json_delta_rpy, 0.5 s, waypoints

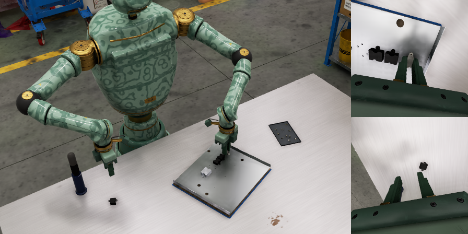R 424 -333 138, -1 1 -100, 100 -1 -1, 36. L 505 173 31, 1 -1 -100, -35 94 -1, 12. Base. Camera 1608 -652 1380, -68 36 -64, 51 86 -5

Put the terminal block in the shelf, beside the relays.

{"right": {"position": {"x": 0.7, "y": 1.1, "z": -0.2}, "rotation": {"roll": 0.5, "pitch": 0.1, "yaw": -0.4}}, "left": {"position": {"x": -0.4, "y": 0.3, "z": -2.5}, "rotation": {"roll": 0.4, "pitch": -0.1, "yaw": -0.5}, "grip": 0.08}, "base": {"forward": 0.0, "left": -0.6, "turn_left": 0.0}}
